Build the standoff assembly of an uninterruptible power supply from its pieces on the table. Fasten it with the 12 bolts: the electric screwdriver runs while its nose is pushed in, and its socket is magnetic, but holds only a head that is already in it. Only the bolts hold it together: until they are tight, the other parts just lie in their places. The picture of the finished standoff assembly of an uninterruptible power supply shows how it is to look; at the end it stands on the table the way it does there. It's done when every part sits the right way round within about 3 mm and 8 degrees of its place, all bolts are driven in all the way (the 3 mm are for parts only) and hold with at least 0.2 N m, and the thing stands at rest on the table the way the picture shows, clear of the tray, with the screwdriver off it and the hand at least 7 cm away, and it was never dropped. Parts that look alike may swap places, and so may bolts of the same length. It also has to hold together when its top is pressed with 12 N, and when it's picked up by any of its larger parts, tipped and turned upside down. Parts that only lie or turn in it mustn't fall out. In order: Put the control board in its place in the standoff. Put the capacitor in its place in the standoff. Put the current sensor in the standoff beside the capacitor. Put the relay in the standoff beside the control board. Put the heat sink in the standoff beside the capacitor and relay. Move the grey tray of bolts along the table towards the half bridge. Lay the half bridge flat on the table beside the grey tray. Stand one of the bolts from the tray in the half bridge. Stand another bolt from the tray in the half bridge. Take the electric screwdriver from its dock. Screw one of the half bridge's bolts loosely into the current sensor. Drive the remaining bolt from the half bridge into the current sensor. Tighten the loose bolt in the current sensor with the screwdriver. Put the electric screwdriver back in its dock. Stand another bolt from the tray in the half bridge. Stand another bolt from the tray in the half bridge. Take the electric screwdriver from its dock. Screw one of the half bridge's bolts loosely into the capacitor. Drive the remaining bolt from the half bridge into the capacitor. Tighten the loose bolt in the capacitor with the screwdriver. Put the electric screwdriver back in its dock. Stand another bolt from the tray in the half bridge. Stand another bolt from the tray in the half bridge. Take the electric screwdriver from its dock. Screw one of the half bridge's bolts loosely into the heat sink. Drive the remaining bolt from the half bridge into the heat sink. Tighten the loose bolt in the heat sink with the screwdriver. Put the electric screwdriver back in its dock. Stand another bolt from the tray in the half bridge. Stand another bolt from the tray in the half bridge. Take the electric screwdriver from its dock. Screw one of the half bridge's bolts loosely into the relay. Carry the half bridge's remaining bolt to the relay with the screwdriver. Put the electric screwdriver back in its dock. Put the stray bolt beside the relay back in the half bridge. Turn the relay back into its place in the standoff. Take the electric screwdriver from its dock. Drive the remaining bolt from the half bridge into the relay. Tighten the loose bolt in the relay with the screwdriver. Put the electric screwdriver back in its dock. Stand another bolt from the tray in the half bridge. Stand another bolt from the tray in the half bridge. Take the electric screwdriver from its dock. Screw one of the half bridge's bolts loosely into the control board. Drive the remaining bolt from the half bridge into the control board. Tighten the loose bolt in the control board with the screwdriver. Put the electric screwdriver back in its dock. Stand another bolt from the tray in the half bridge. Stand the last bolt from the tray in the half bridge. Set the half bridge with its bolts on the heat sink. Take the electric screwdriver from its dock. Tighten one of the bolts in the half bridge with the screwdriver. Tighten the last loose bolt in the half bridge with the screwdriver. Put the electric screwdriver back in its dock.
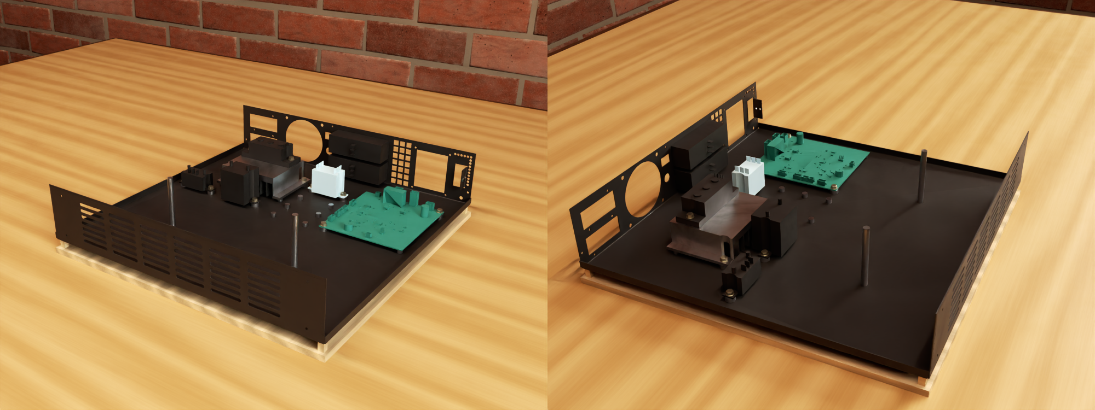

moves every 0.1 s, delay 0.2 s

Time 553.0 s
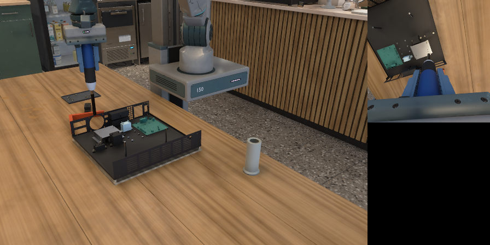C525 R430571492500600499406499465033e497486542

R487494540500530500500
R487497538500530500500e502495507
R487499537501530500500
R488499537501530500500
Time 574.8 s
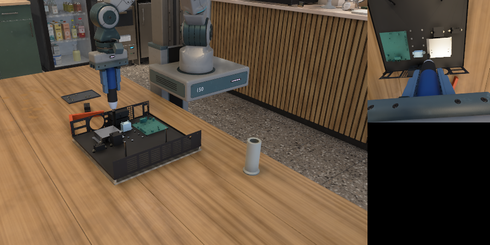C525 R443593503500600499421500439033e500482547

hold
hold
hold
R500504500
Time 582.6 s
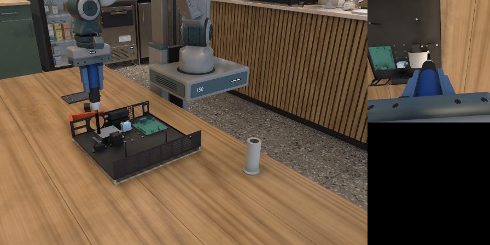C525 R434584481500600499421499439033e495491536

R501511501
R501508502
R501506501
R500504500
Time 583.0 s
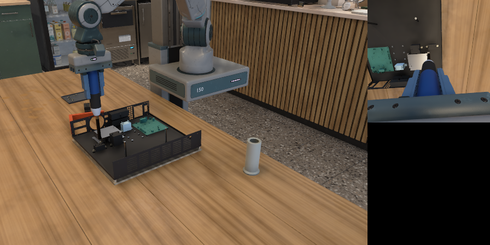C525 R434589481500600499421499439033e495493534

R499503500
R500502500
R500503500
R500504500
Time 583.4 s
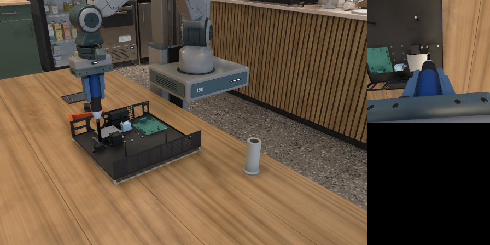C525 R434592482500600499421499439033e495494533

R500503500
R500504500
hold
R500503500
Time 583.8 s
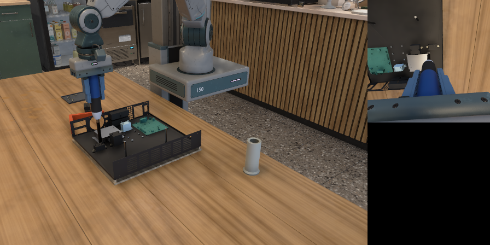C525 R434592482500600499421500439033e495494533

R500503500
R500504500
hold
hold
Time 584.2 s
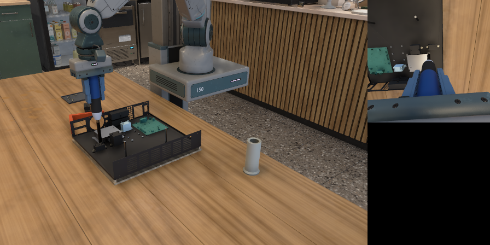C525 R434593482500600499421500439033e494494533

hold
hold
R501503500
hold
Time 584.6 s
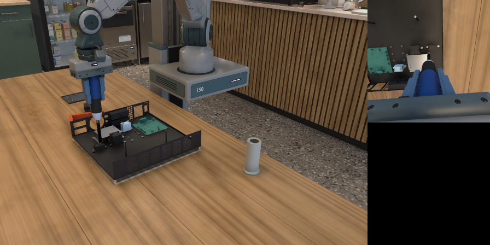C525 R434593482500600499421500439033e494494533

hold
R500504500
hold
hold
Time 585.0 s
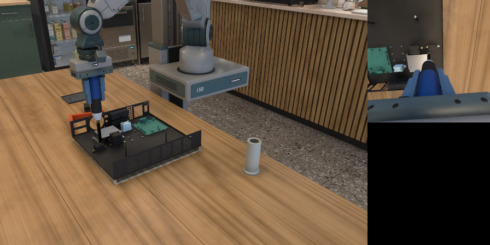C525 R434593482500600499421499439033e495494533

hold
hold
R500504500
hold
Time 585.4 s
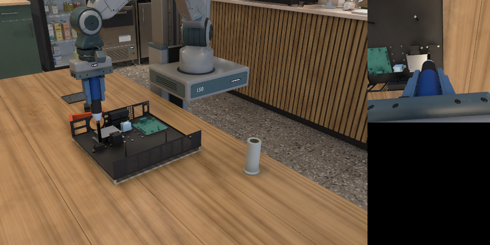C525 R434593482500600499421499439033e494494533

hold
hold
hold
hold
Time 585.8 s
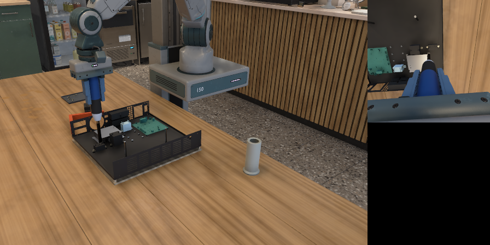C525 R434594482500600499421500439033e494495533

hold
hold
hold
hold
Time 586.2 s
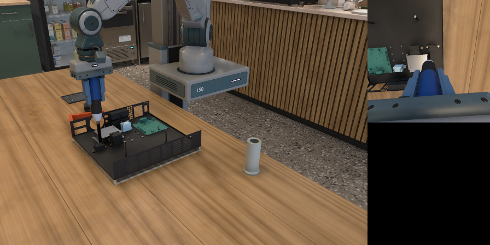C525 R434594482500600499421500439033e494495533

hold
hold
hold
hold
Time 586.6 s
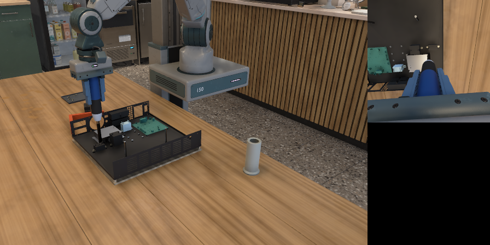C525 R434594482500600499422499438033e494495533

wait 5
R500501500
R500497500
R500489501
R500480501
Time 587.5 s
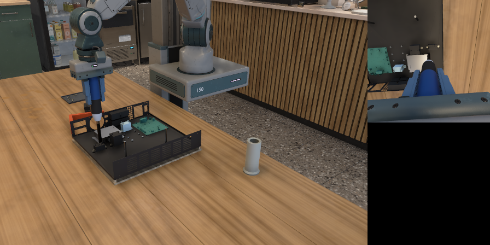C525 R434594482500600499421500439033e494495533

R501470502
R502469501
R506472498
R513475495
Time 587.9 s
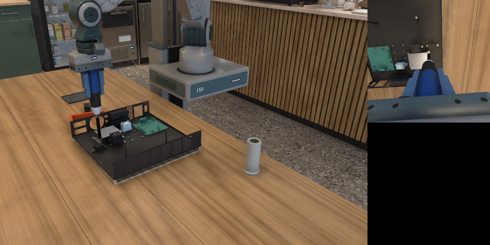C525 R434587482500600499421499439033e495492535

R523480492
R534485490
R543490487
R550493485
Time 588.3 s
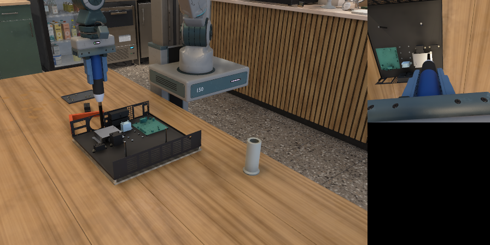C525 R438577481500600499421499439033e499488539

R554495484
R555495484
R554495485
R554495486e525497503
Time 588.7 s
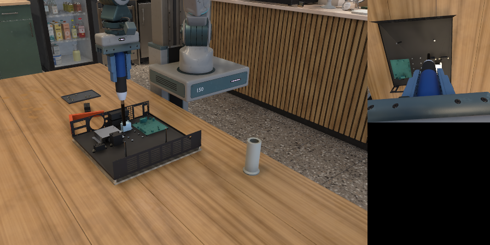C525 R456574475500600499421499439033e509485542

R554495486
R555494485
R554494486
R554495487
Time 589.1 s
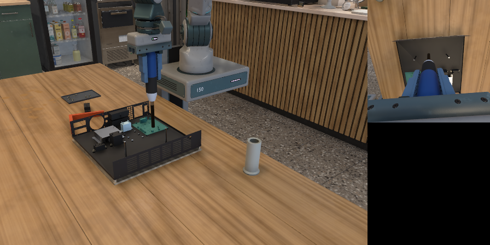C525 R478572469500600499421499439033e519483543

R554495488
R554494488
R554494487
R554494485
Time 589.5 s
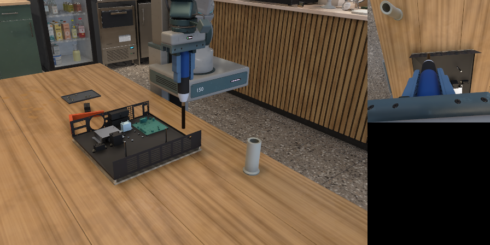C525 R503570463500600499421499439033e527484544

R553495485
R553494484
R554494484
R556494483
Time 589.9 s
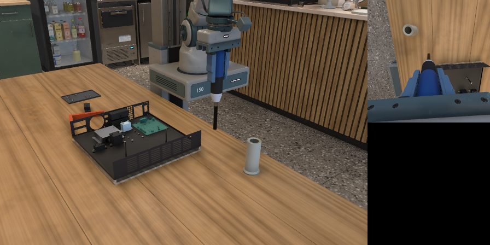C525 R523569458500600499421500439033e534486542

R545499487
R528505492e515512493
R511506497
R503503500
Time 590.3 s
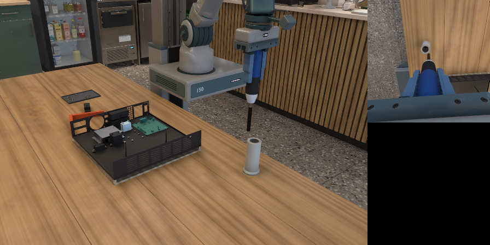C525 R545567451500600499421500439033e542492538

R500500501
hold
hold
hold
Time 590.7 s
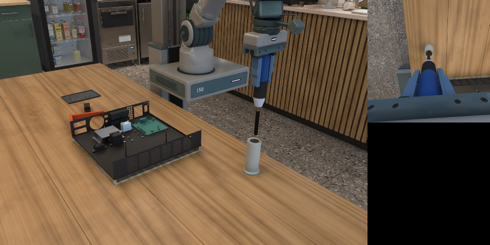C525 R550569450501600499421500439033e545494537

hold
R500500500
R500503500
R500509501
R499517501
R499525501
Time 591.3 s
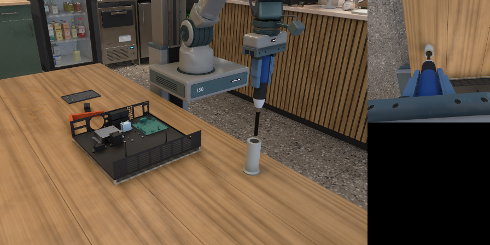C525 R550570450501600499421500439033e545494537

R498531500
R499533500
R499532501
R500529501
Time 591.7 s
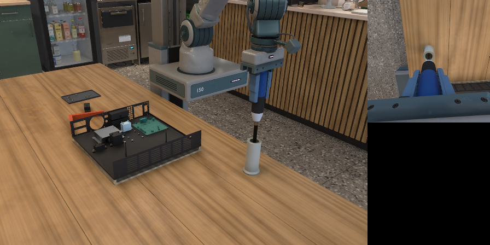C525 R549581450501600499421500439033e546496535

R500523500
R500517500
R500511501
R500508502
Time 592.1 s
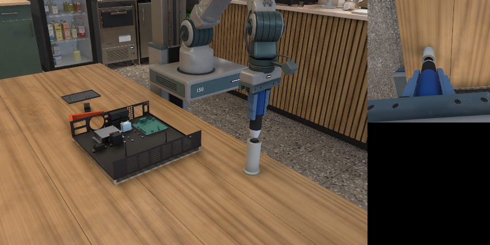C525 R549593450500600499421500439033e547499532

R500507501
R500506500
R500504500
R499502501
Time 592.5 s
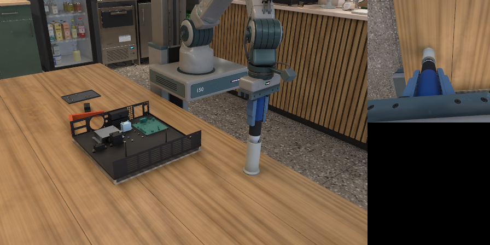C525 R549597450501600499421500439033e547500531

hold
hold
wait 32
R499501501501500501515
hold
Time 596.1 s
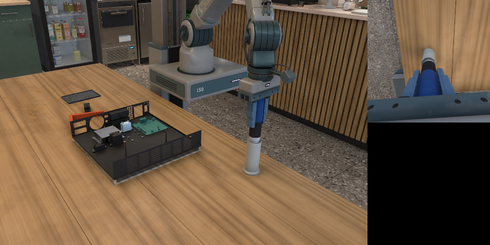C525 R549597450501600498421500439033e547501531

R500501501
hold
hold
R500497500
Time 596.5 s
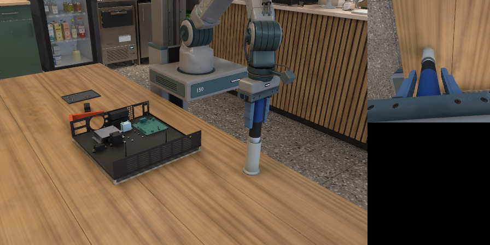C525 R549597450500600499421499439048e547501530

R500492500
R500483500
R500475500
R500470499
R500468499
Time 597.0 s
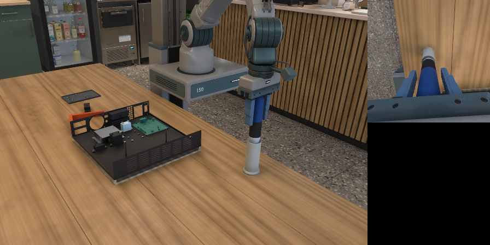C525 R549595450500600499421500439048e547500531

R500469500
R499469501
R498471503500501500500
R496474504501503500500e500492508
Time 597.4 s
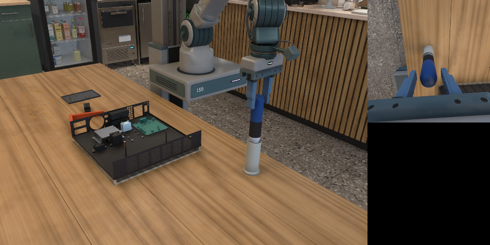C525 R549582450500600499421499439048e545496534

R489482510502507501500
R481491516503511502503
R470500524504517502500
R463507531505521502495
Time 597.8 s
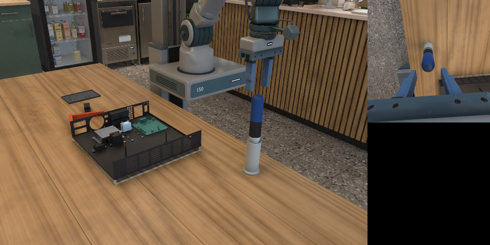C525 R547571452500600500418500443048e545492538

R459513535506524503500
R458516537507525503496
R457516538507526502500
R458515538507526501500
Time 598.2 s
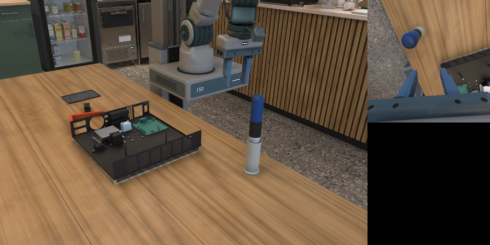C525 R533574464498600507405500467044e541487543

R459514538507526500500
R459514539507526500496e490496503
R458514539507526499500
R458514539507525499500
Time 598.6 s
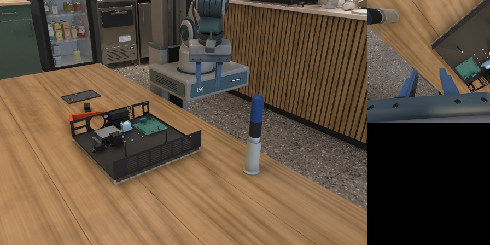C525 R516580480501599517400500504042e537484546

R457513536507525498500
R459512534506525497496
R460512535506526497500
R460514536506526497500
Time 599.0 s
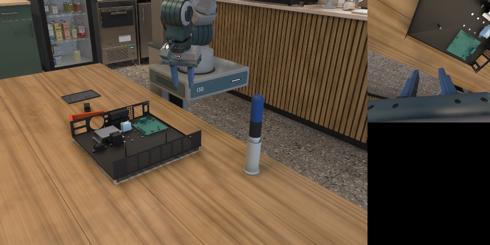C525 R499586496510597524408500539038e531483546

R459515536505526496500
R458515536505525495497e473510484
R459515536504525495507
R460515535504525495500
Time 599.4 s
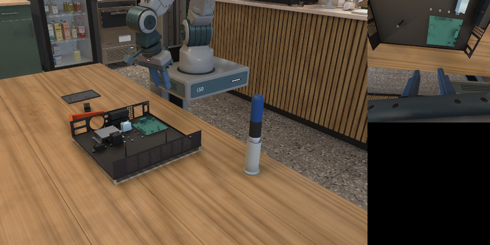C525 R482591510525594525428500570034e521484542

R460514533504526494500
R458514531503526494496
R458514531502525494500
R459513533501525494500
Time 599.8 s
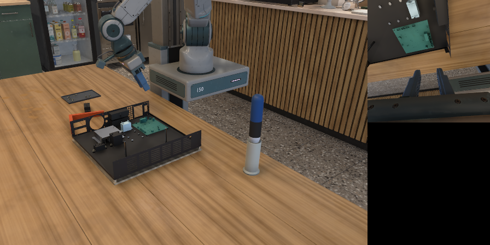C525 R466598525540590519458500591031e507490535

R459512533501526494500e449522497
R459512532501526494497
R459513532500525494507
R459513533499525494500
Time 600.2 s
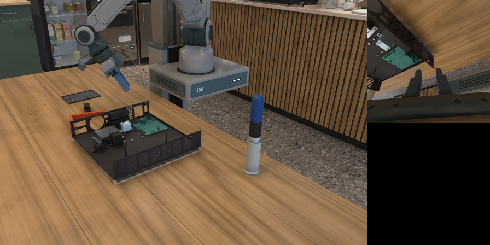C525 R449603538552585504493500600027e487498532

R458514534498526494500
R456514533498526494496
R455514533497526494500e448531528
R456514532497525494494
